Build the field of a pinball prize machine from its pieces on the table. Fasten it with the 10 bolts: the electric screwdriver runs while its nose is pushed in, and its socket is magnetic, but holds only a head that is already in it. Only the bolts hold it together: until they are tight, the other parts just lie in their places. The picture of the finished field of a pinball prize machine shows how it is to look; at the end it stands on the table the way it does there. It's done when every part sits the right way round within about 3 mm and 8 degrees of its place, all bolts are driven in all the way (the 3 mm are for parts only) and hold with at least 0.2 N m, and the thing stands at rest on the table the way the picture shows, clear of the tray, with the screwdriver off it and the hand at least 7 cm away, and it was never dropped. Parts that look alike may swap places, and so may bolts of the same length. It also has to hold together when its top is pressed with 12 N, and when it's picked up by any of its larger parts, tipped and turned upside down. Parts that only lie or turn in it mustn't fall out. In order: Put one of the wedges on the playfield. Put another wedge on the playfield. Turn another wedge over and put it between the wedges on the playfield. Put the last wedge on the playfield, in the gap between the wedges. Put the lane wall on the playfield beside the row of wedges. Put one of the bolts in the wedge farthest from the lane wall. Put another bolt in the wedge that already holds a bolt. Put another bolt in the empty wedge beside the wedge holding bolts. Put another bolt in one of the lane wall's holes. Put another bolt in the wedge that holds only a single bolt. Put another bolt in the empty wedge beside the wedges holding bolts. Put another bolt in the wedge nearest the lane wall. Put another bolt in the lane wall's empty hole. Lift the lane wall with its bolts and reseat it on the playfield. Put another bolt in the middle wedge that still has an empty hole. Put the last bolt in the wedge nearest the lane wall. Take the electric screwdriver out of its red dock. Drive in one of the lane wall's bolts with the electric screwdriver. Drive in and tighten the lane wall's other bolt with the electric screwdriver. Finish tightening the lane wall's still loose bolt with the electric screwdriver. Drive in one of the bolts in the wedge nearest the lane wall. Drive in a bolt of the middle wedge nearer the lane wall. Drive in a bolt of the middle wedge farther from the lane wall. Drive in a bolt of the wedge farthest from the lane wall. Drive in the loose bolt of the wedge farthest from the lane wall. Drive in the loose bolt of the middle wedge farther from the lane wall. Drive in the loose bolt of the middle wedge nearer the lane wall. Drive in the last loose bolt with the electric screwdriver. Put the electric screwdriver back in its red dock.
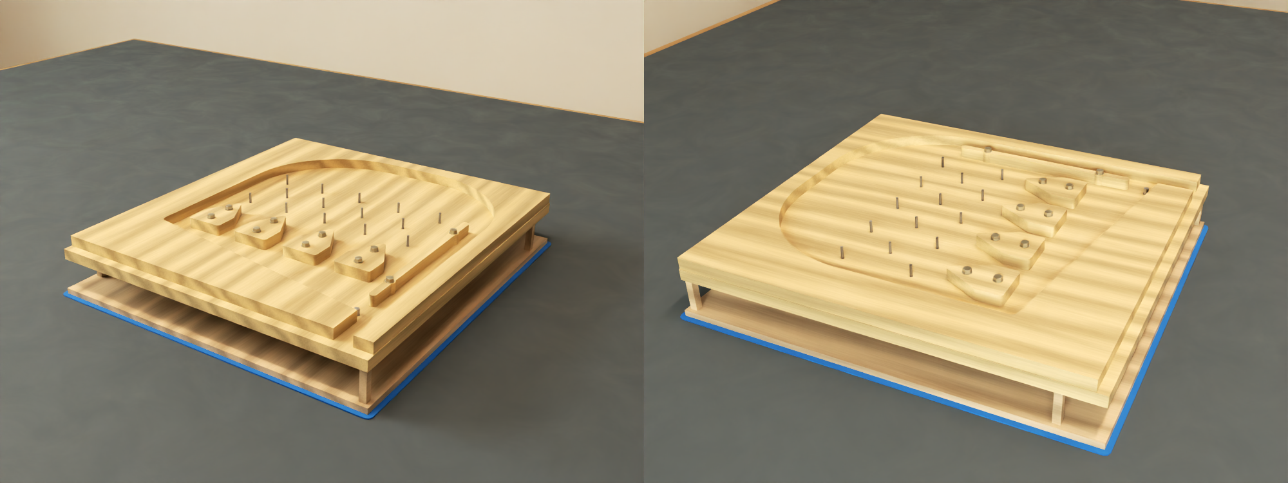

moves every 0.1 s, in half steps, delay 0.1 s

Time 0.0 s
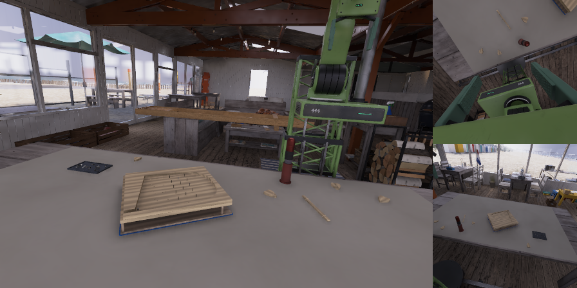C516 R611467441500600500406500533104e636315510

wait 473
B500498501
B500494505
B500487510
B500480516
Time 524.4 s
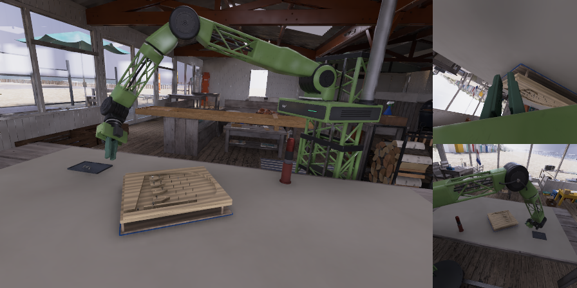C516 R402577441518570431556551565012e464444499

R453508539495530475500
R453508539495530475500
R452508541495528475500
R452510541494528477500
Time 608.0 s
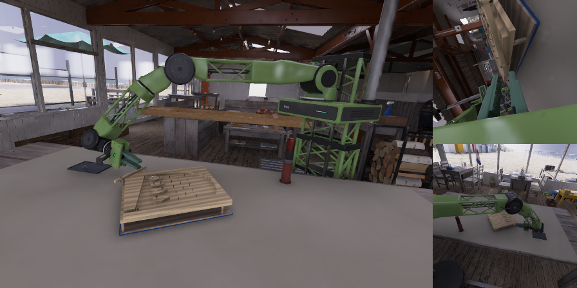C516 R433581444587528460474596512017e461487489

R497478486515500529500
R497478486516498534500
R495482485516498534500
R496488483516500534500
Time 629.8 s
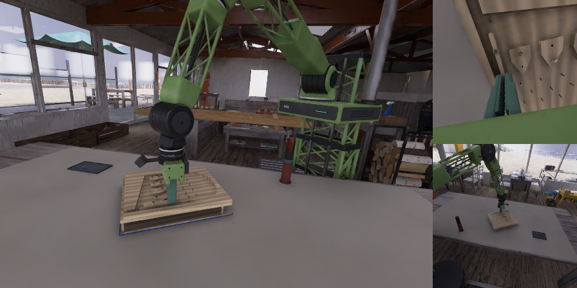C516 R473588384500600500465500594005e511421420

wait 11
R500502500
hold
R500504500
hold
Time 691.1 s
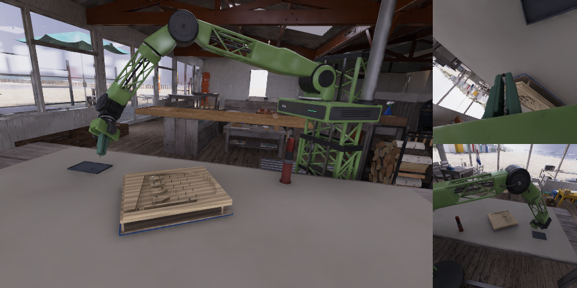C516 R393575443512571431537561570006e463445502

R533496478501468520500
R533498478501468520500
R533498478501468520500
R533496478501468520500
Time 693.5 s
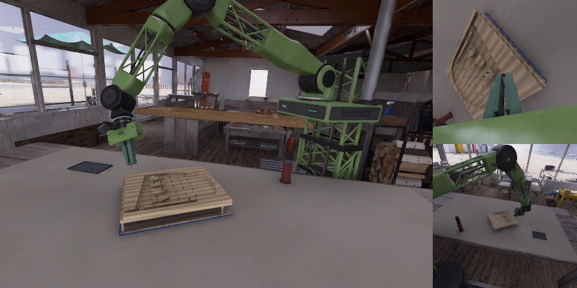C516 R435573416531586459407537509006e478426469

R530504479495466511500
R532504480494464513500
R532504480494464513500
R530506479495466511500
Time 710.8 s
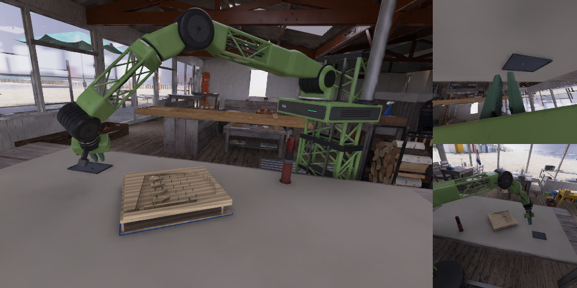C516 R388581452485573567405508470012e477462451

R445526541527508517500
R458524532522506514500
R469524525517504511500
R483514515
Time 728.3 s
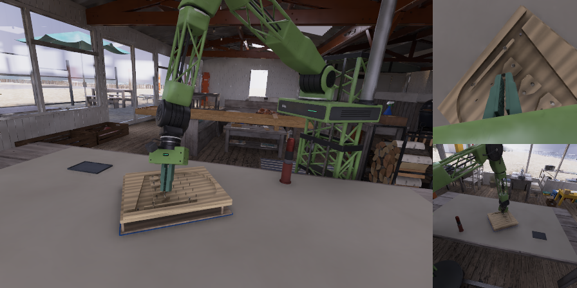C516 R467584391498591458403509522006e498417440

R500506500
R500504500
R500504500
hold
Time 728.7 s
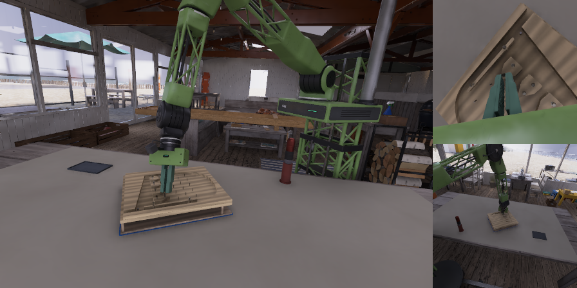C516 R467585391499591458403509522006e498418440

hold
hold
hold
hold
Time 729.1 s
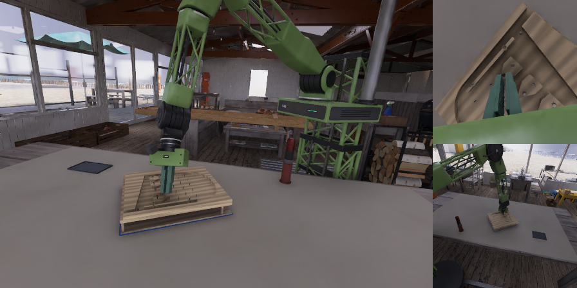C516 R467585391499591458403509522006e498418440

hold
hold
hold
hold
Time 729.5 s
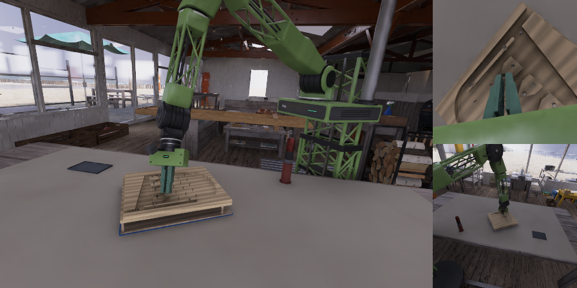C516 R467585391499591458403509522006e498418440

hold
hold
hold
hold
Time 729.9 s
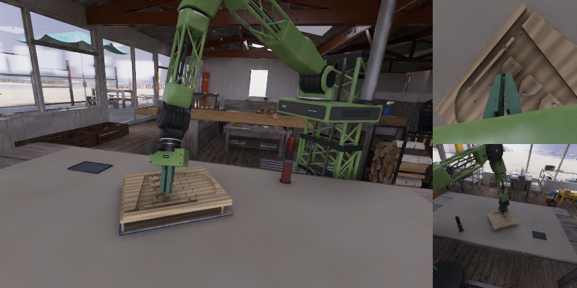C516 R467585391499591458403509522006e498418440

hold
hold
hold
R500502500
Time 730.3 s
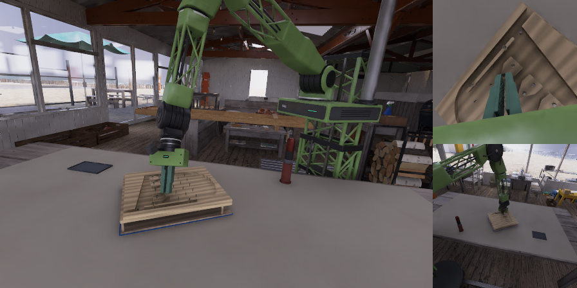C516 R467585391499591458403509522006e498418440

R500504500
R500504500
R500504500500500500514
R500502500500500500506
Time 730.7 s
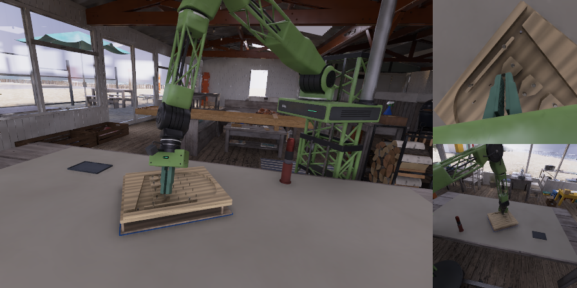C516 R467586391498591458403509522006e498419439

hold
hold
hold
hold
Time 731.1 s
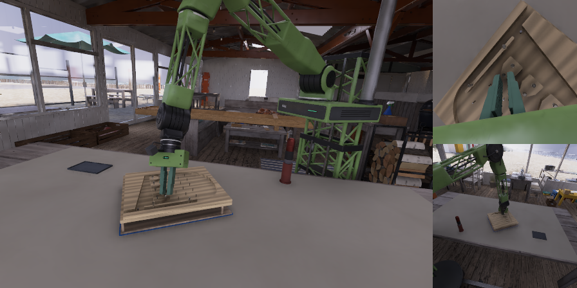C516 R467586391499591458403509522012e498419439

hold
hold
hold
hold
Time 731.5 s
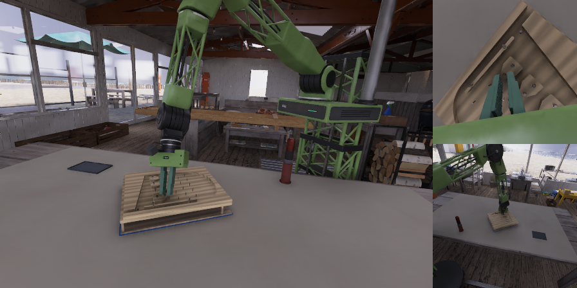C516 R467586391499591458403509522012e498419439

hold
hold
hold
hold
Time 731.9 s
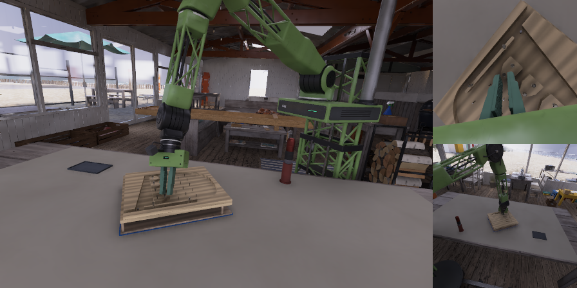C516 R467586391499591458403509522012e498419439

hold
hold
hold
hold
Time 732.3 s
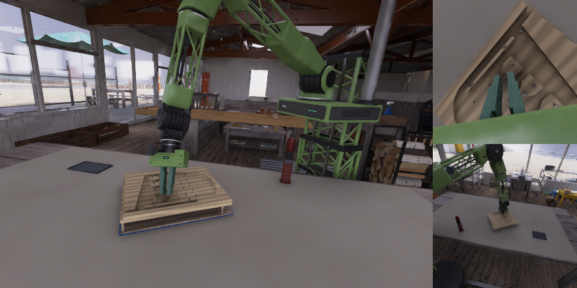C516 R467586391499591458403509522012e498419439

hold
hold
hold
hold
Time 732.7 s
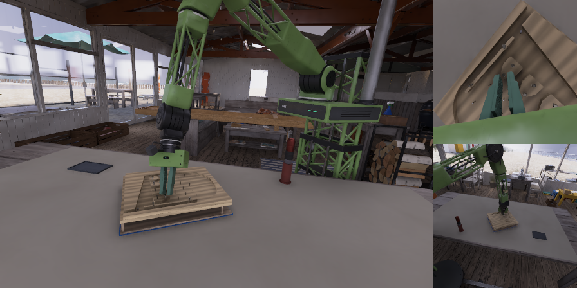C516 R467586391499591458403509522012e498419439

hold
hold
hold
hold
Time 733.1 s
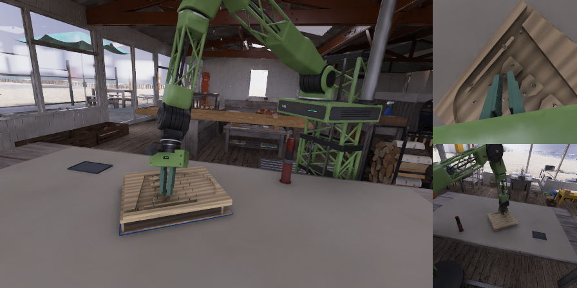C516 R467586391499591458403509522012e498419439

hold
hold
hold
hold
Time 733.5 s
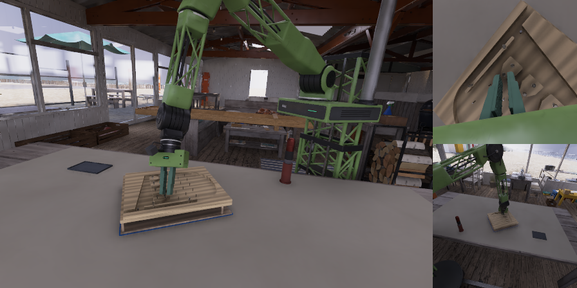C516 R467586391499591458403509522012e498419439

hold
hold
hold
hold
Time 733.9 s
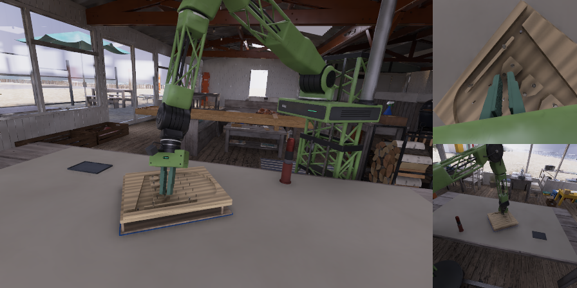C516 R467586391499591458403509522012e498419439

hold
hold
hold
hold
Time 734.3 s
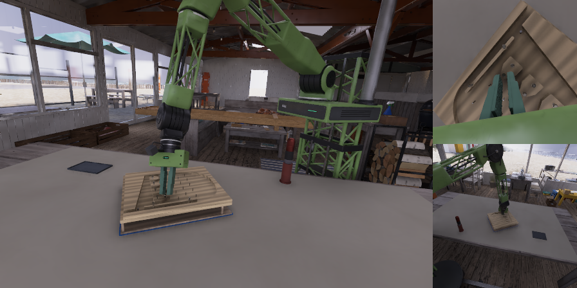C516 R467586391499591458403509522012e498419439

hold
hold
hold
hold
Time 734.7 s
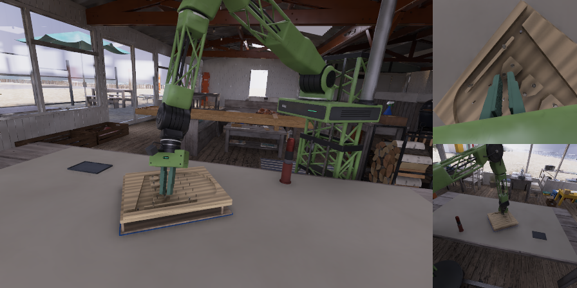C516 R467586391499591458403509522012e498419439

hold
hold
hold
hold
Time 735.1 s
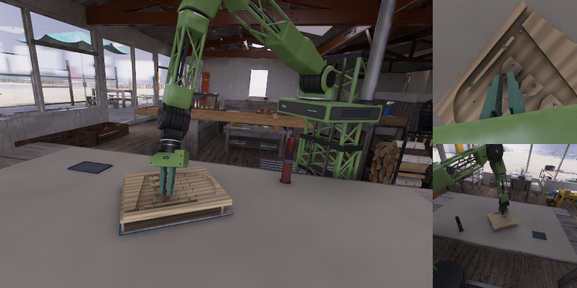C516 R467586391499591458403509522012e498419439

hold
hold
hold
hold
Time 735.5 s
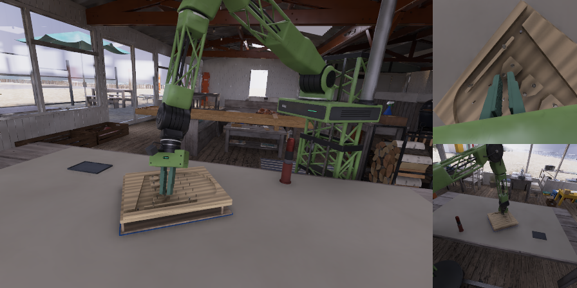C516 R467586391499591458403509522012e498419439

hold
hold
hold
hold
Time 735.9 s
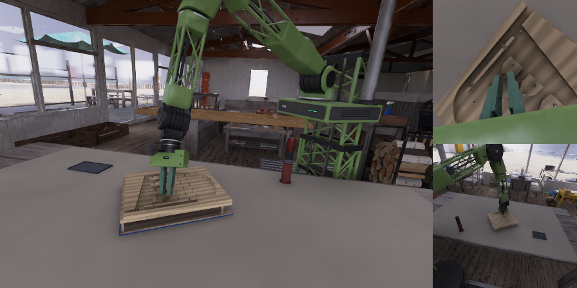C516 R467586391499591458403509522012e498419439

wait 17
R500492500
R500480500
R500466500
R500456500
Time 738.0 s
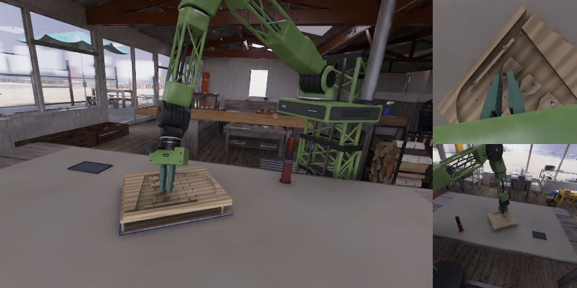C516 R467583391498591458403508522012e498417440

R502454501
R500456500
R500472500
hold
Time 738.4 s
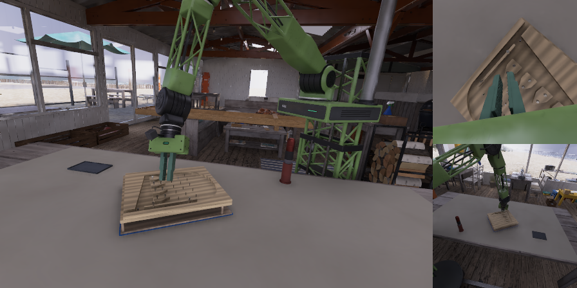C516 R467574391498591458403508522012e501409442

R500498500
hold
hold
hold
B497502499
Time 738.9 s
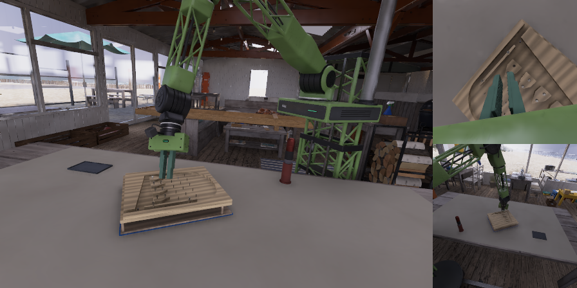C516 R467573391498591458403509522012e502408442

B491506498
B484510497
B477514496
B470517495
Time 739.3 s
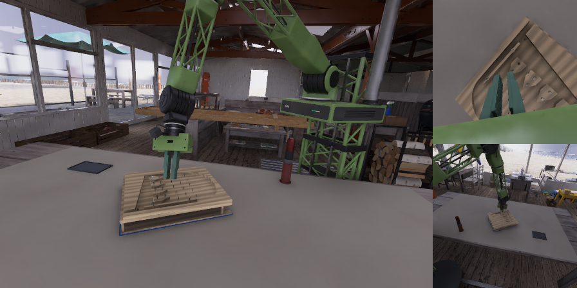C516 R471573391498591458403509522012e505408442

B464521493
B459524492
B454526491
B450529491
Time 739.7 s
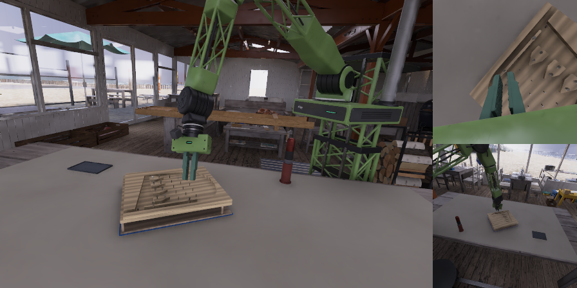C516 R486574391497591458403509524012e520408441

B446531490
B442532489
B439533488
B437533488
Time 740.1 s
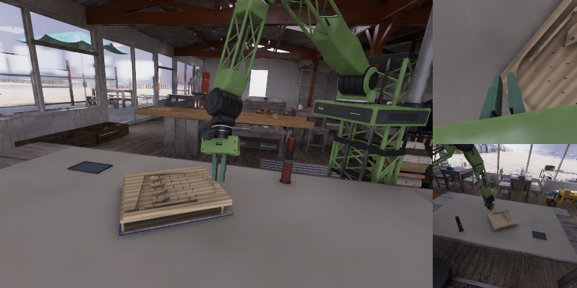C516 R508573390496591458404509527012e543408440

B435533488
B435533488
B435533488
B436531489
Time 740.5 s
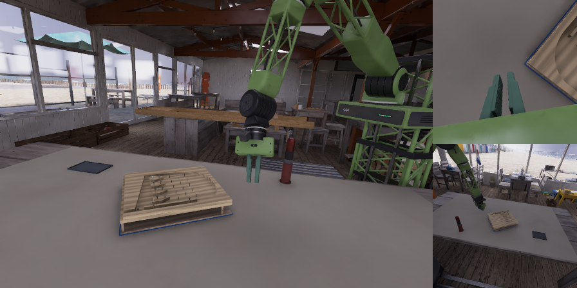C516 R534573390494591458405509531012e570408438

R500500500 B437529489
B440528489
B444526489
B448523491
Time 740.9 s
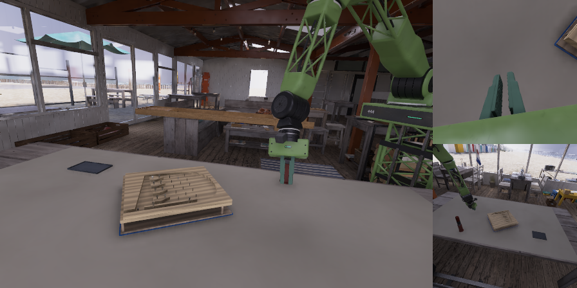C516 R558573390493591458406508534012e596408437

B452520492
B457518492
B464516493
B470512495
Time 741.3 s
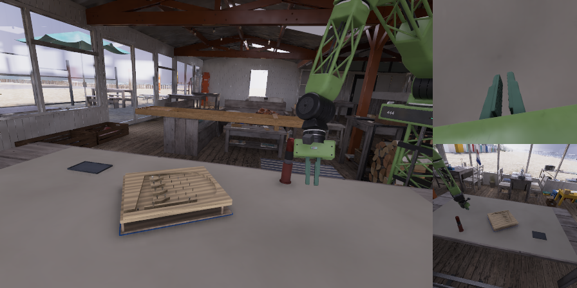C516 R576573390492591458407508536012e617408436

B477509496
B484507497
B491504498
hold
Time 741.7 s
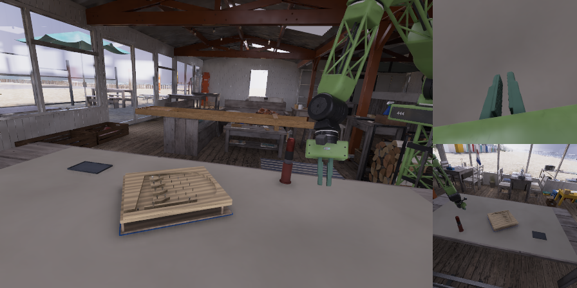C516 R585573390492591458408508537012e627408435

hold
hold
hold
hold
hold
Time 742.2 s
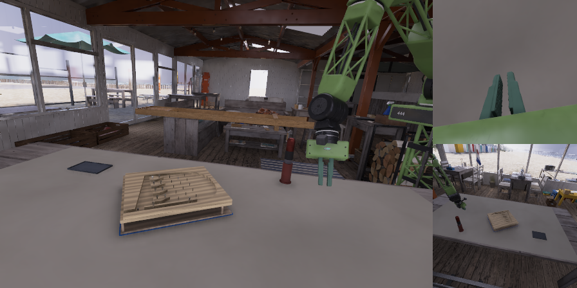C516 R585573390492591458408509537012e627408435

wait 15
R499498502500500500540
R500486507501504498540
R499474516502508497540
R497460527505514496500
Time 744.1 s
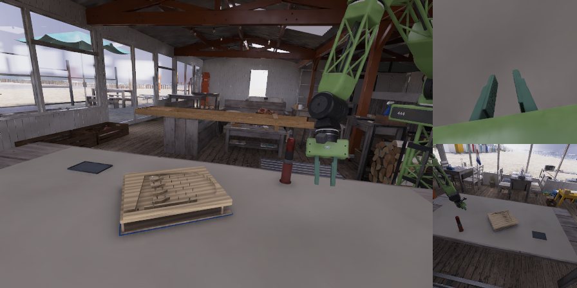C516 R585571391491591459408509539039e628407436

R497454538506518494500
R496446550507524493500
R494446561510530492500
R494448565511532490500
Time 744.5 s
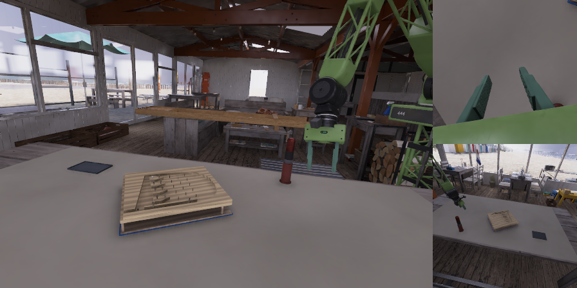C516 R584561400489593465416511553056e631397441

R495456566511532490500
R494462568511534490500
R493464569511534490500
R494468568511534490500
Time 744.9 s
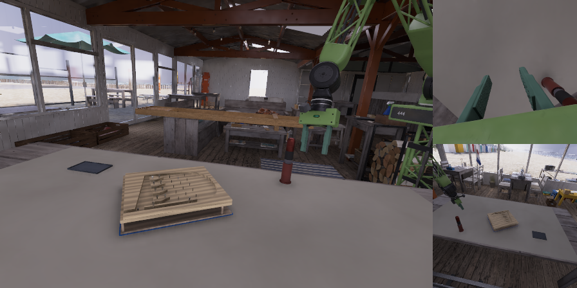C516 R582552414488596474432511573056e635387449

R494472568511534490500
R496476569512534489500
R496478569512534489500
R494482568511534490500
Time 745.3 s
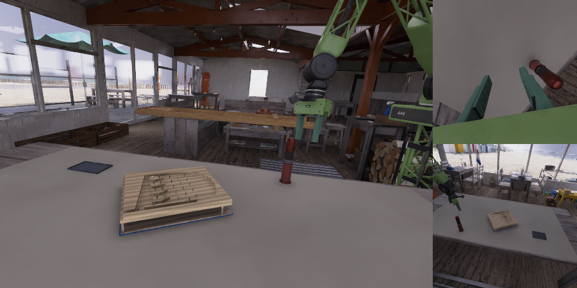C516 R581546429490598484453509588056e637381456

R494488568511534490500
R494494568511534490500
R495500566511534490500
R495506559508530491500
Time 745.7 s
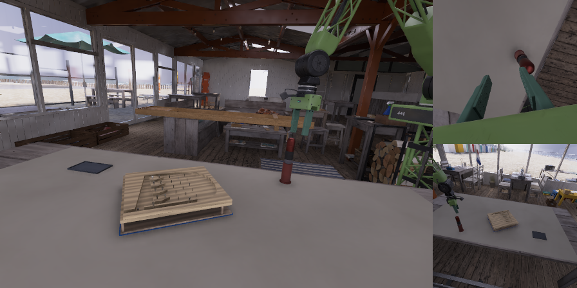C516 R579543443494600493476505597056e637379463

R496514550508524491500
R497520538507520493500
R498520529505514496500
R499512516503508499500
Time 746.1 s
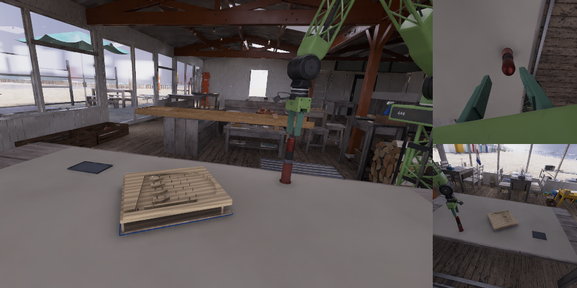C516 R579547453499600499494501600056e634381468

hold
hold
hold
hold
hold
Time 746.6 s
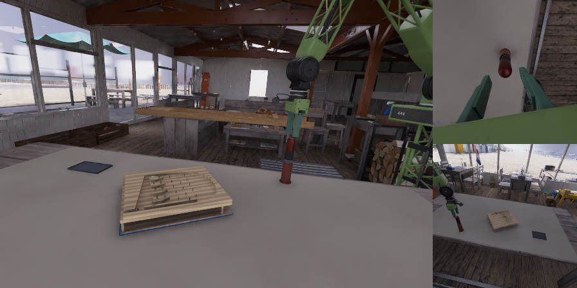C516 R579548454499600500496500600056e633382468

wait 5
R500508500
R500522500
R501540498501500498500
R503552499
R502560501
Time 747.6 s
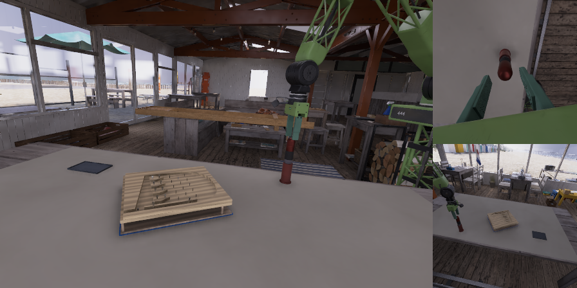C516 R579552454500600500496500600056e631386468

R502562501
R500558500
R501548498
R500534500
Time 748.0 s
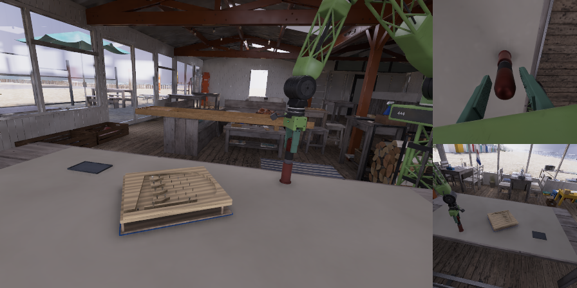C516 R579565454500600500496500600056e624395466

R500524500500500500460
R500514500500500500460
R500506500500500500460
R500500500500500500464
